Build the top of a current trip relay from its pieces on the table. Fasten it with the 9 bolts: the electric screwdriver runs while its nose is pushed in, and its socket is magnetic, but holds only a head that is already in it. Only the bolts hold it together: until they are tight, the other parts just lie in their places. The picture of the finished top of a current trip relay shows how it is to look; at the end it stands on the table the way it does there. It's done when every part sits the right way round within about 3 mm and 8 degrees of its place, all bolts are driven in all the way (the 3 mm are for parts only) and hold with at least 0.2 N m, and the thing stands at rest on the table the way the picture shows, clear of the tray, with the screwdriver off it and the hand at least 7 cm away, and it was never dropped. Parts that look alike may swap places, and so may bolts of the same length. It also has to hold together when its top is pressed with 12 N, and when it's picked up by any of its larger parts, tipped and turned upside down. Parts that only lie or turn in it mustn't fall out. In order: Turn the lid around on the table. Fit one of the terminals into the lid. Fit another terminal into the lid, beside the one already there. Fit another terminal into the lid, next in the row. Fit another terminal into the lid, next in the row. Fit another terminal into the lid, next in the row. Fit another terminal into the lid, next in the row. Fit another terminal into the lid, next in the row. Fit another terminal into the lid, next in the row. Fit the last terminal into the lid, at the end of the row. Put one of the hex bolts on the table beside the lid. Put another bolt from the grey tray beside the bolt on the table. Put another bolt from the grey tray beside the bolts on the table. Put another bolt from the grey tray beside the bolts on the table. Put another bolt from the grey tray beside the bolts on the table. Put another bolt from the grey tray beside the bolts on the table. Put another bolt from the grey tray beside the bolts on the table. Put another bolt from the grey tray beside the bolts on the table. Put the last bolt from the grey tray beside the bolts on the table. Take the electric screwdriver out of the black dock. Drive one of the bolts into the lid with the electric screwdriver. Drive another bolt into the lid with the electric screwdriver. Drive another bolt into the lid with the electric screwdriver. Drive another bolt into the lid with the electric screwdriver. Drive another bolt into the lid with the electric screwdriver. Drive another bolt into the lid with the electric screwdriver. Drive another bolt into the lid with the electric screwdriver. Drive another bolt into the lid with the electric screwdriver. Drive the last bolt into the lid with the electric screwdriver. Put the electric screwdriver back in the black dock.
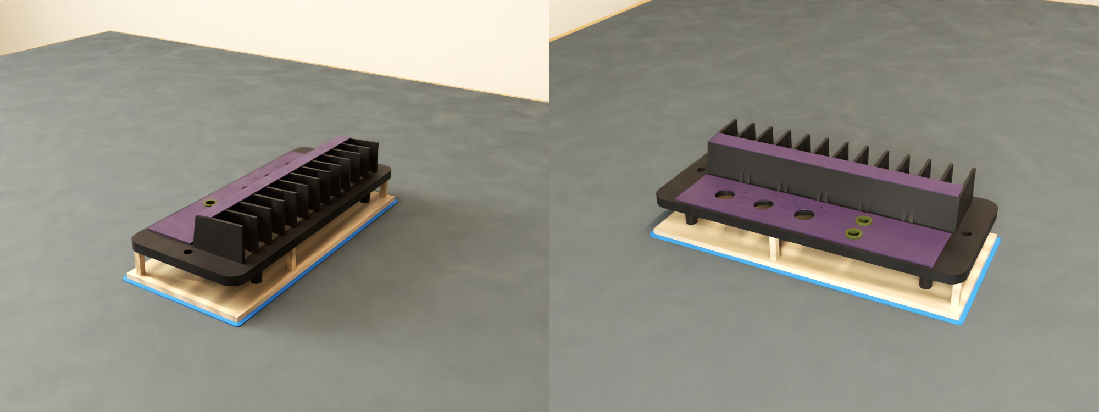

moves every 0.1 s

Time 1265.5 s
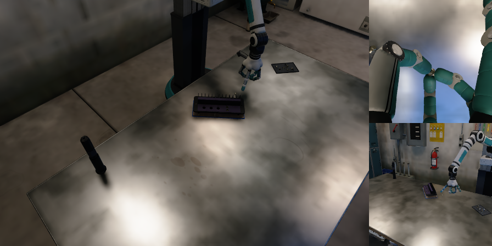C549 R590726528499600502597501477009t500488630i595469642m508510631r492510631l397467638e566591594

R476496484500540501500
R475497485500540501500
R475497485500540501500
R475495484500540501500
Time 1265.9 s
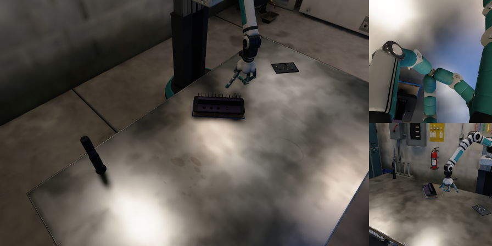C549 R580725521499600503568503426009t500488630i595469642m508510631r492510631l397467638e560593592

R475495484500540501500
R476496484500540501500
R478497486500538501500
R480496487500534501500
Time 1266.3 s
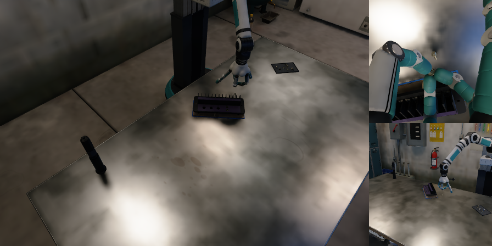C549 R570723514500600504517504402009t500488630i595469642m508510631r492510631l397467638e554595589

R483496491500527501500
R487497494500519501500
R493498498500510500500
R498498500
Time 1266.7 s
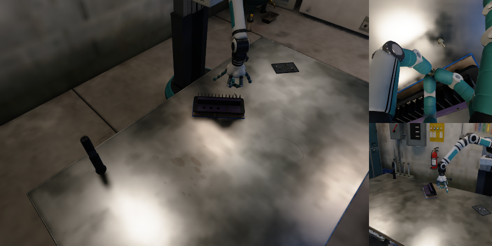C549 R566723511500600504493504400009t500488630i595469642m508510631r492510631l397467638e551597588

hold
hold
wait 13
R499503502500501500500
R499509503
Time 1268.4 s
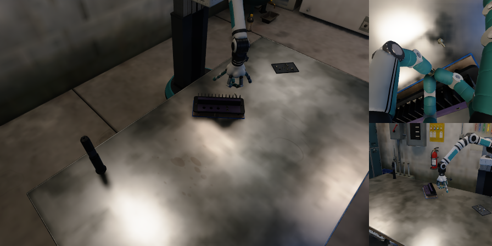C549 R566723511500600504493504400009t500488630i595469642m508510631r492510631l397467638e551597588

R500517503
R500524503
R500527503
R499525501
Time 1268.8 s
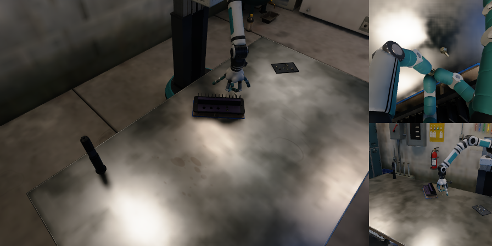C549 R566733512500600504492504400009t500488630i595469642m508510631r492510631l397467638e552604586

R498519500
R498512499499500500500
R499505499
hold
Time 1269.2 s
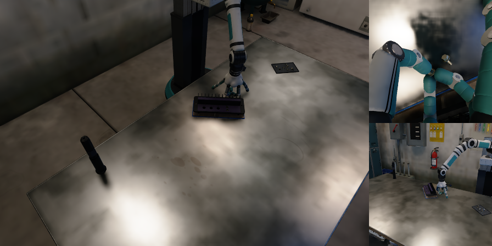C549 R565739511500600504493504400009t500488630i595469642m508510631r492510631l397467638e552609585

hold
R500499501
hold
R500500501i499500500
R500501502t500500501i500500499m499500500
R500502503t500499501i501499499r501500500l500500499
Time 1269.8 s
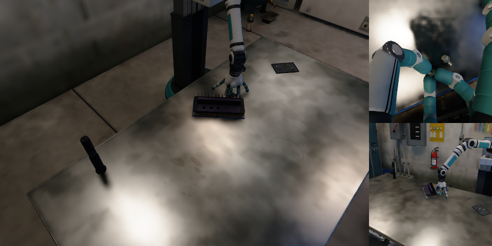C549 R565739511500600504492504400009t500488630i594470642m508510631r492510631l397467638e552609585

R500503503i503499498l499500499
R500503502i504498498l498499498
R500503501i504498498l501500501
R500503501i505498497r501500500l502501501
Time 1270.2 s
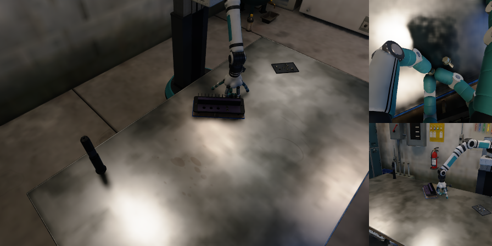C549 R565741512501600504492504400010t500487631i598468640m509510632r492510631l396466637e551610584

Rl501501501
R500502502i504499497m499500500l500500499
Rt500498501i506498496m500502501r500502501l497499497
Rt500495501i508498494m502504501r498504501l496499497
